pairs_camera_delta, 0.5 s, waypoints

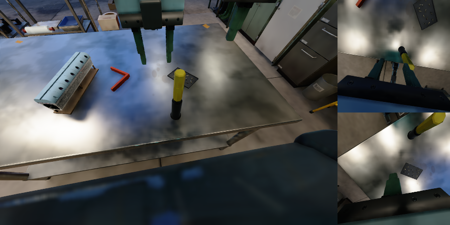R 177 -220 319, 0 52 85, -100 -7 5, 0. L -31 -138 281, 0 53 85, 99 -10 6, 52. Base. Camera 1201, 0 -52 -85

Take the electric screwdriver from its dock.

R: position x=+0 y=+0 z=+1 | L: position x=+62 y=+9 z=+9 rotation rx=+0.3 ry=-2.4 rz=-4.5 | base forward=+0 left=+0 turn_left=+0.0
